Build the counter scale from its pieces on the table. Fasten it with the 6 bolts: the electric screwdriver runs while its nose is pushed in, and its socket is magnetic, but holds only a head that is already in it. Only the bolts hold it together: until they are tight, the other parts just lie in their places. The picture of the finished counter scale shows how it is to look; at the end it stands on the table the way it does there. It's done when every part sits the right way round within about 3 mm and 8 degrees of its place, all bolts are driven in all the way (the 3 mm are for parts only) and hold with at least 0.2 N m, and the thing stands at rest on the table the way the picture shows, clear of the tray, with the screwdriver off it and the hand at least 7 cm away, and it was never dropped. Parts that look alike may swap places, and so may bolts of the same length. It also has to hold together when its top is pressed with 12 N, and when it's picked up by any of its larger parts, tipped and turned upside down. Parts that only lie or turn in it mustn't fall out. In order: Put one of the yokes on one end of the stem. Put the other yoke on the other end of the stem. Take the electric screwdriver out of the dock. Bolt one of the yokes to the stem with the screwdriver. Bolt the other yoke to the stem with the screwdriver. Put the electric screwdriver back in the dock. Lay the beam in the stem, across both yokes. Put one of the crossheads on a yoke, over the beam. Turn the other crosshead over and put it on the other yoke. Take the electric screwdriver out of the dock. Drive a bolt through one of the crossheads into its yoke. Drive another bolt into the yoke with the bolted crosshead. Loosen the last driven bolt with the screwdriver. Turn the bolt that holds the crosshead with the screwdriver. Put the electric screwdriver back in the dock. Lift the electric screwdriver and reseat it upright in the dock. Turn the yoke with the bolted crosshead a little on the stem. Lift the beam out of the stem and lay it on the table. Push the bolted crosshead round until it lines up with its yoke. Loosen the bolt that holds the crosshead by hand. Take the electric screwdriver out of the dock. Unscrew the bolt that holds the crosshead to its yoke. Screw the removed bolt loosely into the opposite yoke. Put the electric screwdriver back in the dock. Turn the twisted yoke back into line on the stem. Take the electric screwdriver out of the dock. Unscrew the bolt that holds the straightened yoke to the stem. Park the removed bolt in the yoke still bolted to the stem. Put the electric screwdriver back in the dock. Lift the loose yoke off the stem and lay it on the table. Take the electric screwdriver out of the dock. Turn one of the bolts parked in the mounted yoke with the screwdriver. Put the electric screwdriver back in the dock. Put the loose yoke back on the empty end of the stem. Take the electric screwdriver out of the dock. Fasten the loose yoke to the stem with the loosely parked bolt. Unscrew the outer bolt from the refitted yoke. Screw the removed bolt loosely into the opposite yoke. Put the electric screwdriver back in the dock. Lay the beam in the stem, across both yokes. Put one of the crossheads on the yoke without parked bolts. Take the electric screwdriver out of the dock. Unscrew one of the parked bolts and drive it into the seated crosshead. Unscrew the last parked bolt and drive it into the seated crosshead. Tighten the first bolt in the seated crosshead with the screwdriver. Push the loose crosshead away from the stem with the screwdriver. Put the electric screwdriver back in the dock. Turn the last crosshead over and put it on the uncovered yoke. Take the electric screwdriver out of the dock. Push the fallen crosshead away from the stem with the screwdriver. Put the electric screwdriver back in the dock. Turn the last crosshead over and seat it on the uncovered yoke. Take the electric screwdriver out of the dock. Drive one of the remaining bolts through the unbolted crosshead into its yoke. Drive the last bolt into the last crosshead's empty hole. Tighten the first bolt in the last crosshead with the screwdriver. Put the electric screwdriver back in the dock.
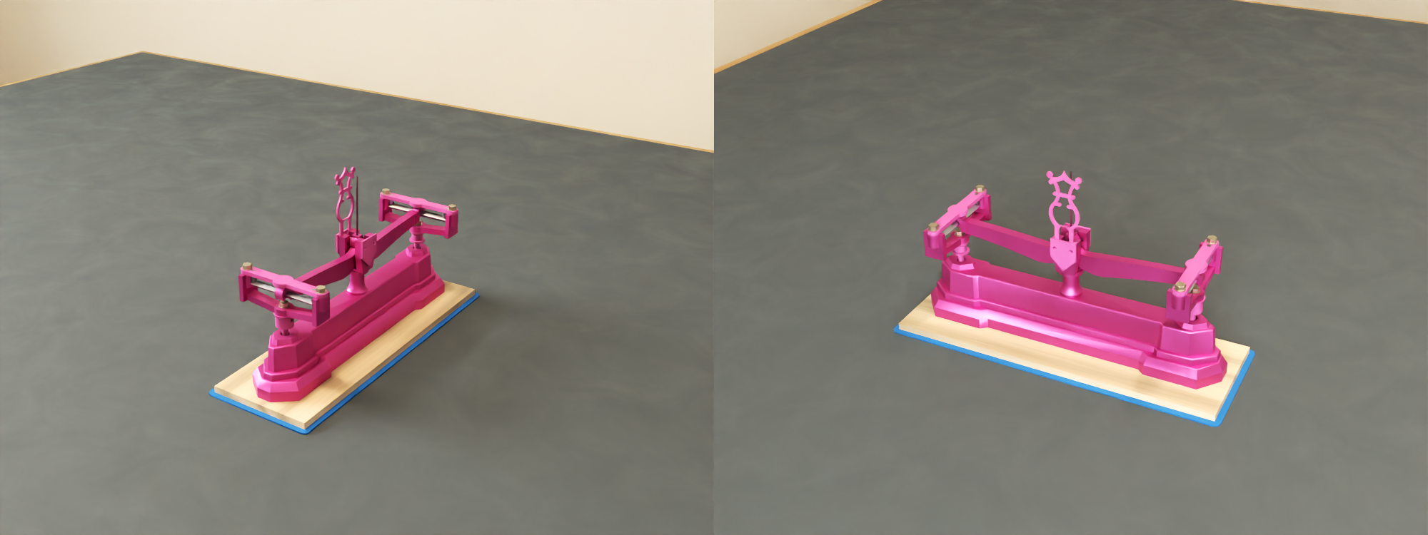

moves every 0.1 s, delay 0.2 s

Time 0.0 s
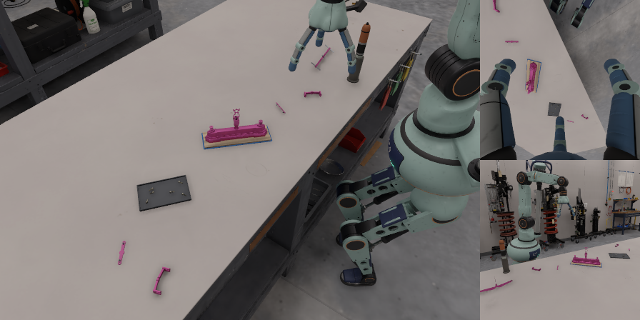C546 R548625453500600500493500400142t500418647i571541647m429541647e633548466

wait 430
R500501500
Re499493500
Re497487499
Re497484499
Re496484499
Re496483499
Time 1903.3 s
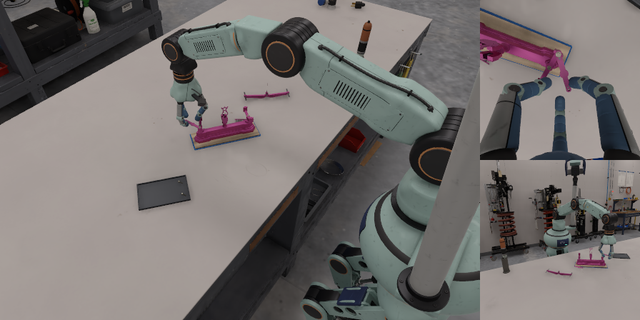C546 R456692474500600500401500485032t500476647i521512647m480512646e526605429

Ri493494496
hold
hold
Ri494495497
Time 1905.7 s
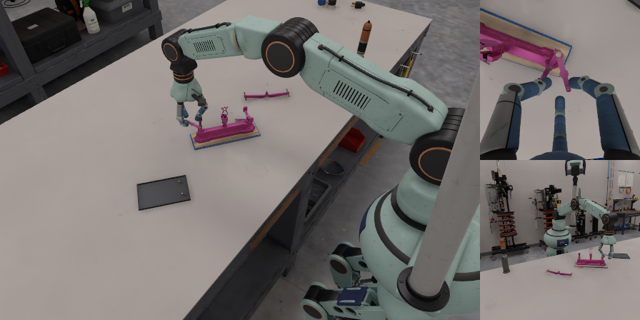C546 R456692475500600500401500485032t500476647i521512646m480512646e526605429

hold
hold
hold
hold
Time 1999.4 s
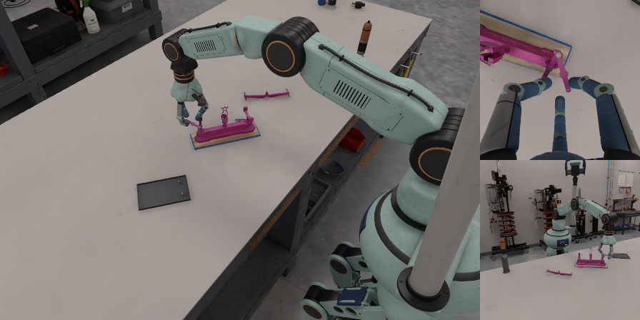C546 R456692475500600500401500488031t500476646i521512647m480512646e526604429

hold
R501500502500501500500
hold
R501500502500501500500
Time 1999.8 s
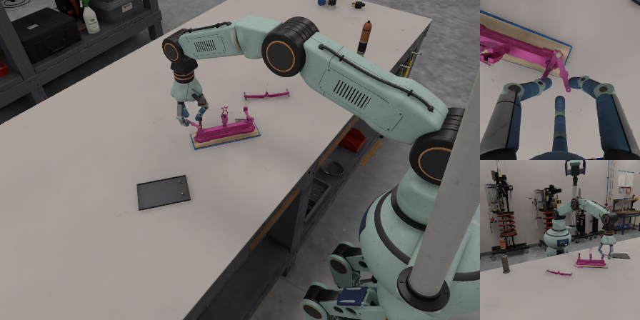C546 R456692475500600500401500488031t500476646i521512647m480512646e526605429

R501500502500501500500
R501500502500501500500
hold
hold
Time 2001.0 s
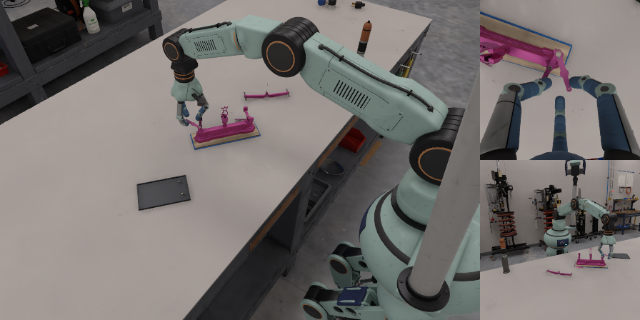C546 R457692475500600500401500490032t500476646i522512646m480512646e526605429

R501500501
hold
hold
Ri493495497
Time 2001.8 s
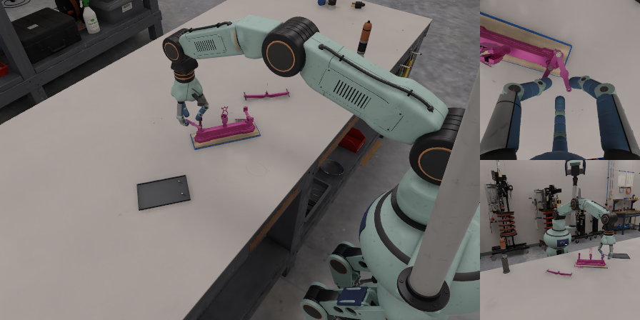C546 R457692475500600499401500490032t500476646i521512647m480512646e526605429

hold
Ri492495497
hold
hold
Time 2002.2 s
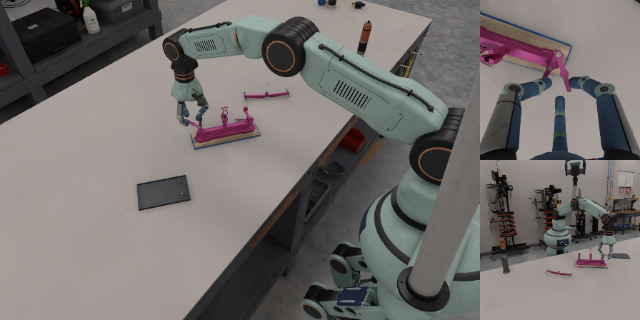C546 R457692475500600499401500490032t500476646i521512646m480512646e526605429

Ri493494498
hold
hold
hold
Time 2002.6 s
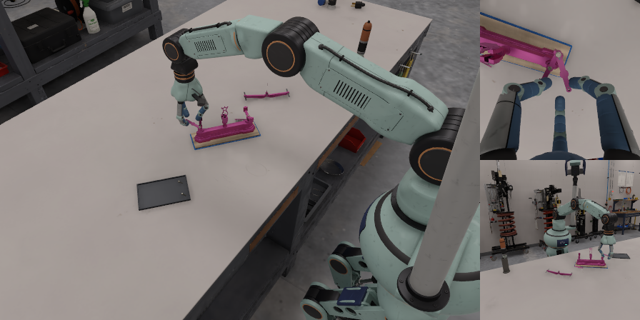C546 R457692475500600499401500490032t500476646i521512647m480512646e526605429

hold
hold
hold
Ri492495496
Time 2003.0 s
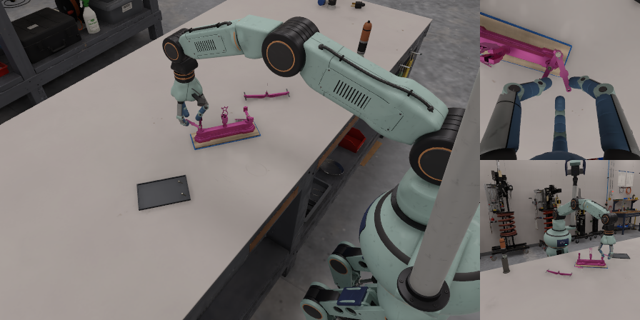C546 R457692475500600499401500490031t500476646i521512647m480512646e526605429

hold
hold
hold
R502500503500501500500i493495497
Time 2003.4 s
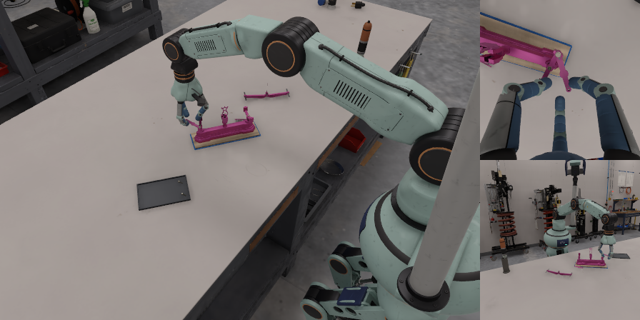C546 R457692475500600499401500490031t500476646i520512647m480512646e526605429

R502500503500502500500
hold
hold
hold
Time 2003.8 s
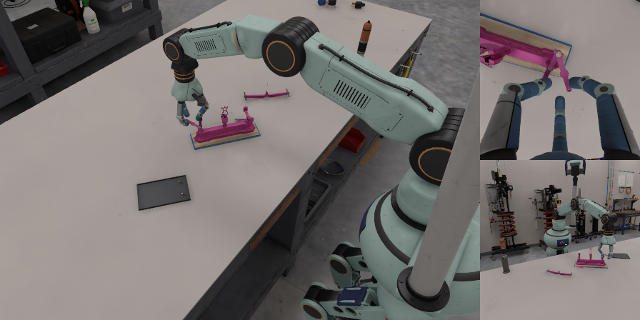C546 R457692475500600499400500491032t500476646i521513647m480512646e526605429

hold
hold
Ri492494496
hold
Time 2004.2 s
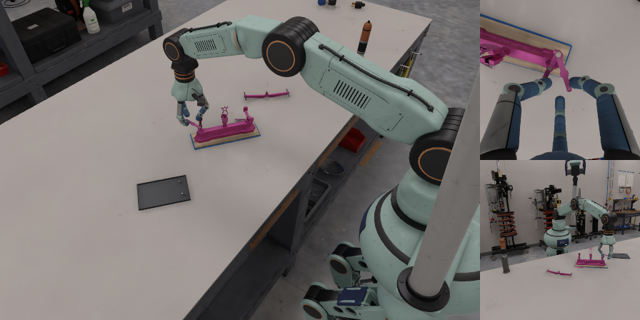C546 R457692475500600499400500491032t500476646i521513647m480512646e526605429

hold
hold
hold
hold
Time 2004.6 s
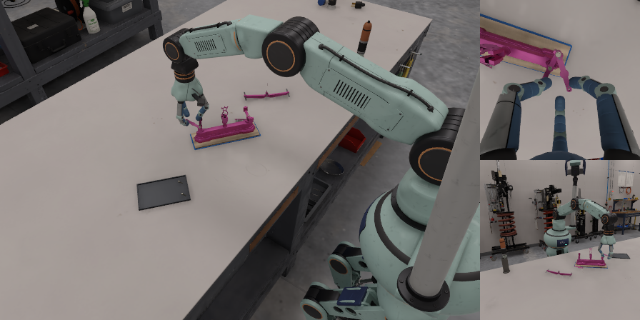C546 R457692475500600499400500491032t500476646i521512646m480512646e526605429

Ri492493497
hold
Ri491493497
hold
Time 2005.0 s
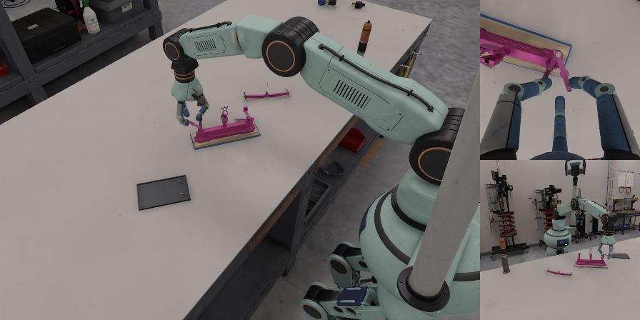C546 R457692475500600499400500491032t500476646i521512646m480512646e526605429

hold
Ri491493496
hold
hold
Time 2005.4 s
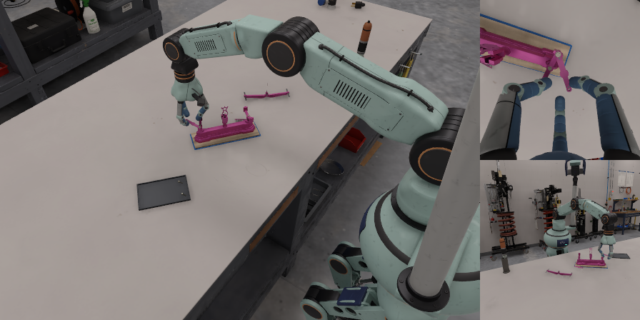C546 R457692475500600499400500491032t500476646i521512647m480512646e526605429

hold
hold
hold
hold
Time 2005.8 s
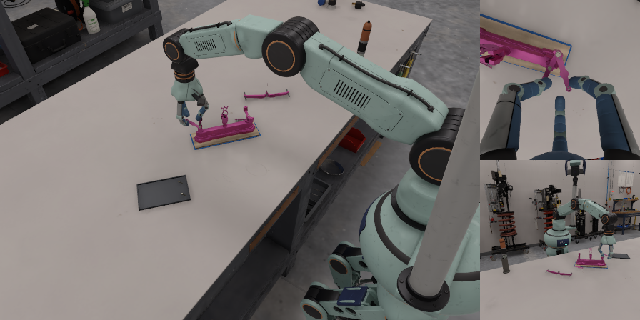C546 R457692475500600499400500491032t500476646i521512647m480512646e526605429

hold
Ri491493495
hold
hold
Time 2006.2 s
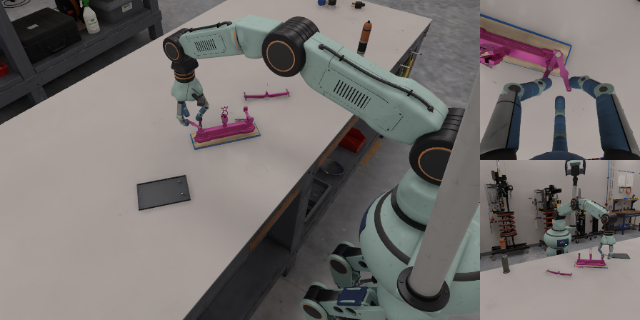C546 R457692475500600499400500491032t500476646i521512647m480512646e526605429

R502500502i491493496
hold
hold
hold
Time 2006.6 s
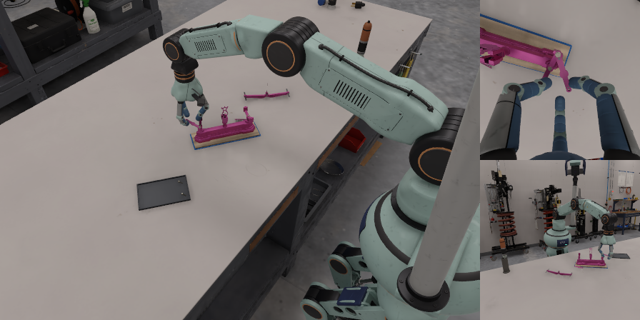C546 R457692475500600499400500491031t500476646i521512646m480512646e526604429

hold
hold
hold
R501500502500501500500
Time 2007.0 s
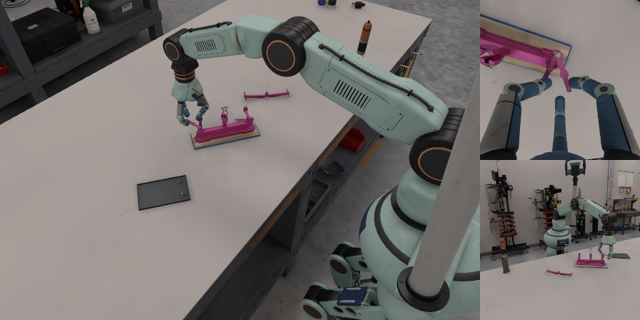C546 R457692475500600499400500491031t500476646i521512646m480512646e526604429

hold
R502500502501501500500
R502500503501501500500
R502499503500501500500
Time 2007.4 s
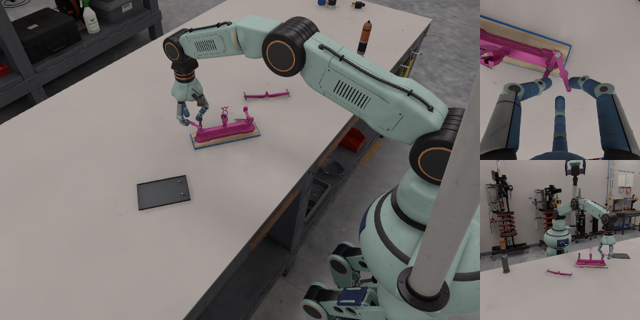C546 R457692475500600499400500492031t500476646i521512646m480512646e526605429

hold
R502500502
Ri490493496
hold
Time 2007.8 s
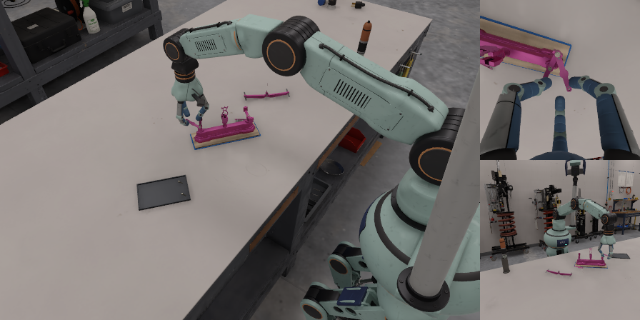C546 R457692475500600500400500494032t500476646i521512647m480512646e526604429

hold
hold
hold
hold
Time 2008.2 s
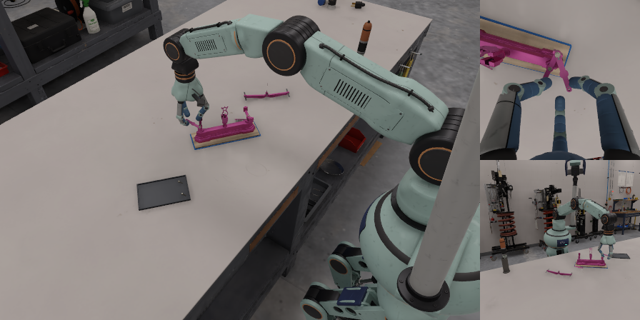C546 R457692475500600500400500494032t500476646i521512647m480512646e526604429

hold
hold
hold
hold
